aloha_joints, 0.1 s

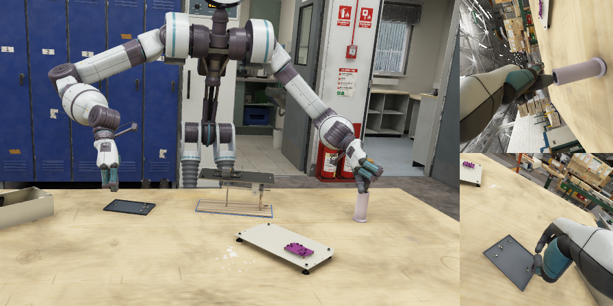R joints 33 66 -35 107 43 -47 44, 635 -412 64, 0 12 -99, 100 -5 0, 0, tips 24 46 133, 28 71 136, 9 54 92. L joints 33 44 -22 100 -11 -43 -13, 798 466 158, 57 72 -39, -80 60 -5, 0, tips 84 -118 98, 31 -55 99, 7 -55 88. Torso joints 517. Base. Camera 1966 -313 532, -95 20 -24, 19 98 6
[0.570, 0.761, -0.386, 1.750, -0.195, -0.746, -0.224, 0.00, 0.084, -0.118, 0.098, 0.031, -0.055, 0.099, 0.007, -0.055, 0.088, 0.570, 1.159, -0.611, 1.872, 0.747, -0.823, 0.775, 0.00, 0.024, 0.046, 0.133, 0.028, 0.071, 0.136, 0.009, 0.054, 0.092, 0.517, 0.000, 0.000, 0.000]

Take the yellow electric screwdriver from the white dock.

[0.598, 0.796, -0.390, 1.798, -0.131, -0.798, -0.246, 0.00, 0.083, -0.118, 0.099, 0.031, -0.054, 0.096, 0.007, -0.057, 0.084, 0.569, 1.159, -0.611, 1.871, 0.747, -0.822, 0.775, 0.00, 0.024, 0.046, 0.133, 0.027, 0.070, 0.135, 0.009, 0.054, 0.093, 0.517, 0.000, 0.000, 0.000]
